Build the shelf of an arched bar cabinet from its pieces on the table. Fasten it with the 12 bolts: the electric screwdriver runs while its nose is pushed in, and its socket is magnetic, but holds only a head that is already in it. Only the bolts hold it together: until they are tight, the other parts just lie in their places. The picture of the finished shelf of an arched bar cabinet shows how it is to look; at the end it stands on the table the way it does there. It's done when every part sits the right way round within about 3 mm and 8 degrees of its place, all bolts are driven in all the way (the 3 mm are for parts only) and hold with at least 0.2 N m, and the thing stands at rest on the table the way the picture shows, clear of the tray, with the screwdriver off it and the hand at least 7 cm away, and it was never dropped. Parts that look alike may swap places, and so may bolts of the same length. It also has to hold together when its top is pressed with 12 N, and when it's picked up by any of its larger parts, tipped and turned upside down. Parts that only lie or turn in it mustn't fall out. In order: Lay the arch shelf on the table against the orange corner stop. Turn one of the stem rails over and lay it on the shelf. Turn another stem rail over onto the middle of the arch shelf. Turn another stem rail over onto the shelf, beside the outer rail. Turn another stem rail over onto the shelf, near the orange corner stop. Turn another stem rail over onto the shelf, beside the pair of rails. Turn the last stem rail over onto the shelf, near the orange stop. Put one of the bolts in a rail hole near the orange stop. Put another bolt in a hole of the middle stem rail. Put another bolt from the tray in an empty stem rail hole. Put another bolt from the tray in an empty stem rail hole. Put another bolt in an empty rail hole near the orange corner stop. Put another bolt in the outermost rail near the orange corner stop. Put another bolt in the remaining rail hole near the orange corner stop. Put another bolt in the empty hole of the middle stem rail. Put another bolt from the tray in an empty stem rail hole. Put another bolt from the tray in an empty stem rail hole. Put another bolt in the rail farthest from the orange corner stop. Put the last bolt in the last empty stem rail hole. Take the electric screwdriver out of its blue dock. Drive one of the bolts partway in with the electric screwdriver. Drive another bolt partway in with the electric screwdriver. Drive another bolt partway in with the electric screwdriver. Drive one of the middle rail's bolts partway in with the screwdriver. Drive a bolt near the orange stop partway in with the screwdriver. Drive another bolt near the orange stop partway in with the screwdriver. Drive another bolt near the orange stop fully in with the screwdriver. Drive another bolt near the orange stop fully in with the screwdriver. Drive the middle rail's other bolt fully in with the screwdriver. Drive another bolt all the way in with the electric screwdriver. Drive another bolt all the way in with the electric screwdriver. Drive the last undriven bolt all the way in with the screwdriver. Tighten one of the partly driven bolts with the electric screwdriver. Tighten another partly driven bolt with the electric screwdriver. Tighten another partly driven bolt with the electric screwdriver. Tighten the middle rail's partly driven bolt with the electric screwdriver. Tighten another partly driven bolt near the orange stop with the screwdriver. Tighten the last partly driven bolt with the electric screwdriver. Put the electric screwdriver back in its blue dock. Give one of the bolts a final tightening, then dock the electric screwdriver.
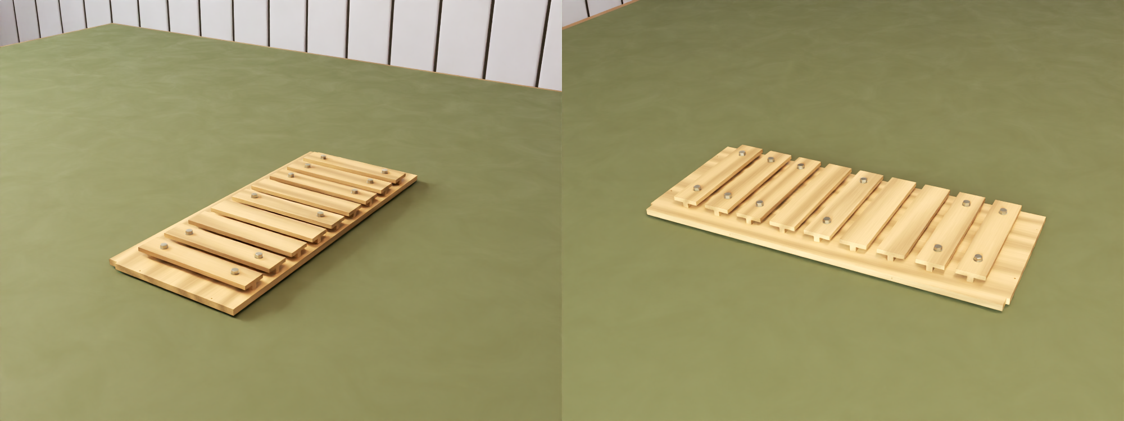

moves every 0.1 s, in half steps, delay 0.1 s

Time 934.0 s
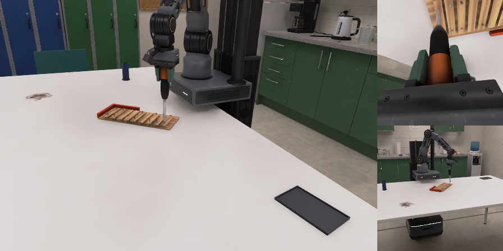C524 R481571509503600508405501530033e503472569

R500504500
hold
R500500500
hold
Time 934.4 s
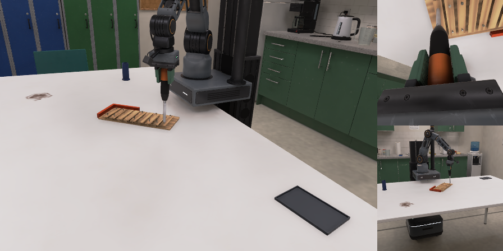C524 R481572508503600508405501530033e502472569

R500500500
hold
R500502500
hold
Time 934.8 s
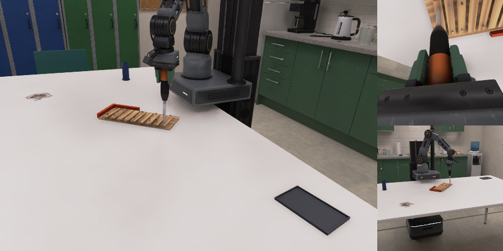C524 R480572508503600508405501530033e502472569

hold
R502504499500500500500
hold
hold
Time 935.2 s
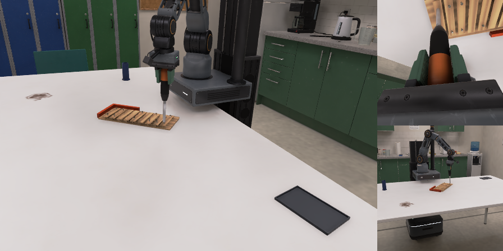C524 R481572508503600508404500530033e503472568

R500502500
hold
hold
hold
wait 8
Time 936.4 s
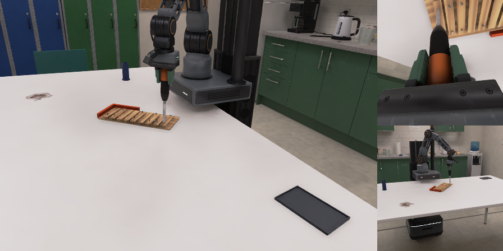C524 R481572508503600508405500530033e503472569

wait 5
R499502496502500499500
R498502494504500499500
R498502492506500498500
R497502490505500496500
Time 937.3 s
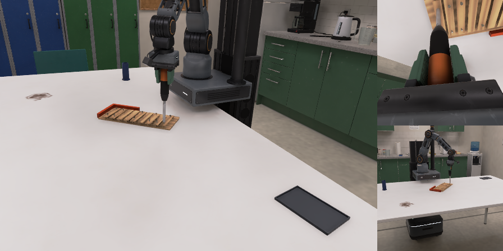C524 R480572507503599511404500530033e502473567

R499502490505500496500
R499502490503500497500
R500502494502500499500
R499502496
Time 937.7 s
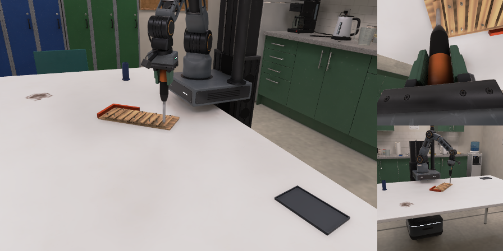C524 R480571506504599515404499530033e501474564

R499502498
R501502498
R502502499
R501502502
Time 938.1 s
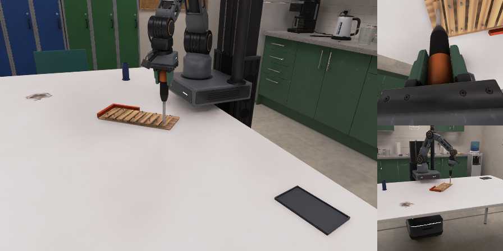C524 R480571505504599515404499530033e501474564

R499502502
R498502501499500498500
R498502499
hold
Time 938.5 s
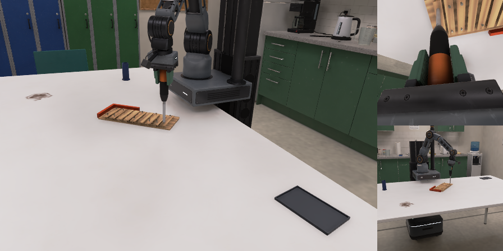C524 R480571506504599515404500529033e501474564

R499502498
hold
hold
R502504499
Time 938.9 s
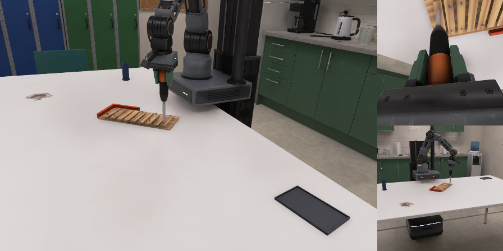C524 R480571505505599515404500530033e501474563

hold
hold
R500502500
hold
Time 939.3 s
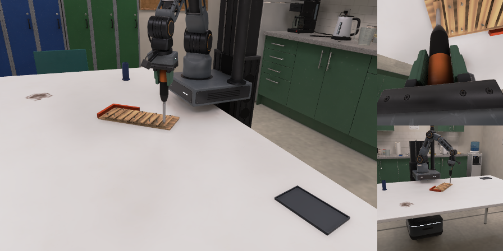C524 R480572505504599515404500530033e501474564

hold
hold
hold
hold
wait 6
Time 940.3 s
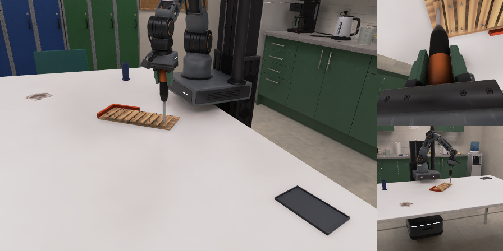C524 R480572505504599515404500530033e501474564

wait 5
R500502500
R500498500
R500494500
R500490500
R500488500
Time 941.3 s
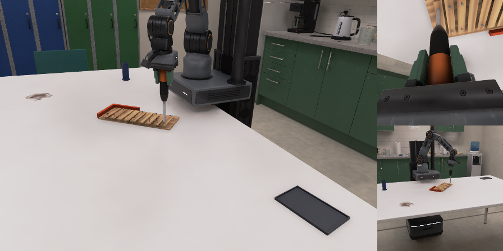C524 R480571505505599515404500530033e501474564

R500488500
R500486500
R500482500
R499480498
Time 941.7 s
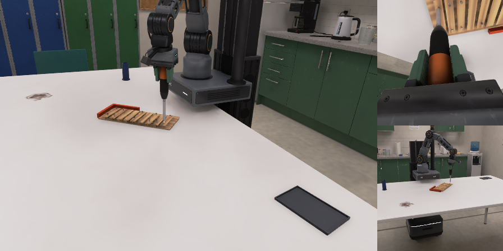C524 R480568505505599515404500530033e502473566

R498486494500498500500
R497492490500496500500
hold
R499498498
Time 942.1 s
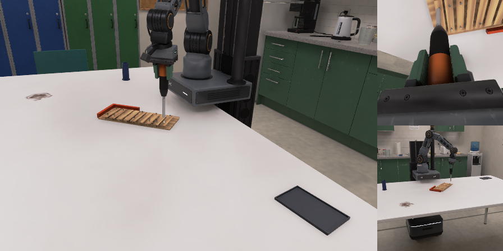C524 R480566504504599515404500528033e502474565

hold
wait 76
R499500502500498500500
R497502505498494499500
R496504507495492497500
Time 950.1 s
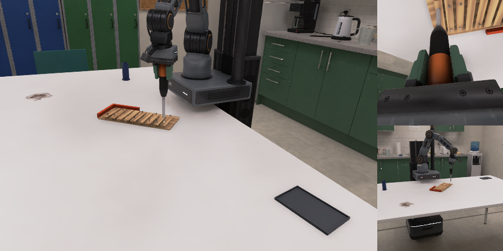C524 R479567504504599514403501526033e502473566

R497504509497492497500
R499504509498492499500
R498504507498492499500
R497504509498492499500
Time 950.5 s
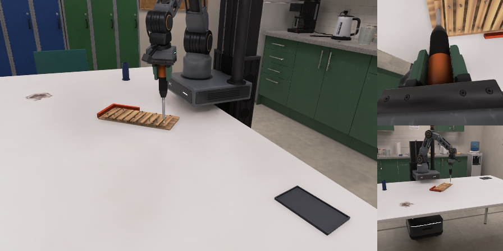C524 R479568506505599512402503520033e501473567

R495504510495492497500
R496504507495492497500
R496506507498492499500
R497506505498494499500
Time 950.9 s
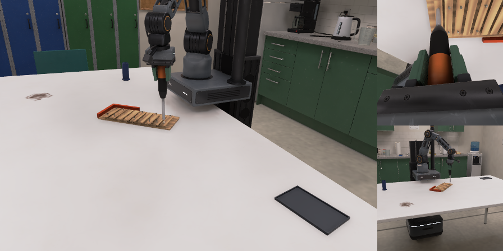C524 R478570508506599510401505514033e501472568

R499508502
R501506502
R500504500
hold
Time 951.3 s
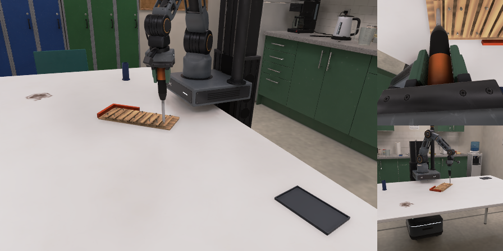C524 R478571508506599509401505512033e501473568

R500500500
R501500502
R501500502
R500500500
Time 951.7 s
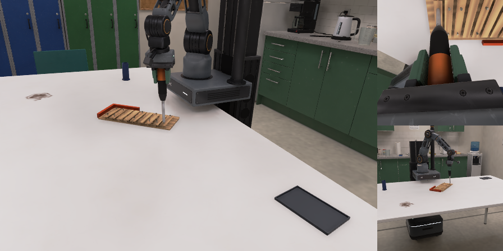C524 R478572509506599509401505513033e501473568

R500500500
R500502500
hold
hold
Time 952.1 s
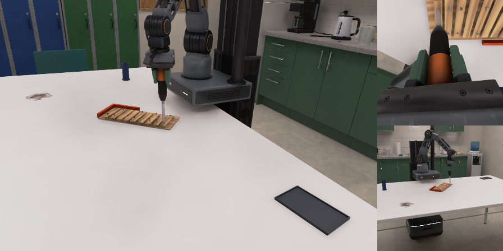C524 R478572509506599509401505513033e501473568

hold
hold
hold
hold
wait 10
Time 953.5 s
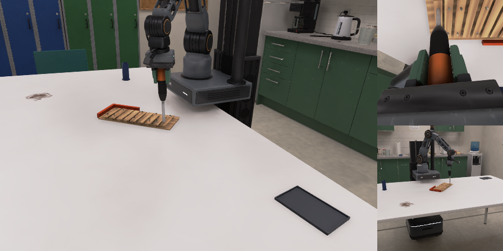C524 R478572509506599509401505513033e501473568

hold
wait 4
R501502498502500501500
R505502494503500503500
R506500492503500503500
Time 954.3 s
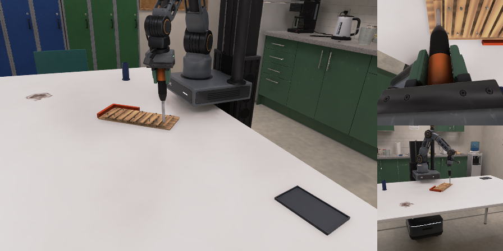C524 R478572508506599510401504513033e501473567

R506498492505500503500
R505498490506500505500
R505498490506500505500
R504498493
